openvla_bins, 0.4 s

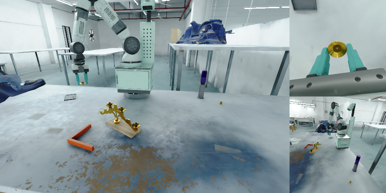R -424 -95 952, -1 93 36, 85 -19 50, 41. Camera 401, 0 -93 -36

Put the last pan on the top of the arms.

173 130 71 128 112 122 105
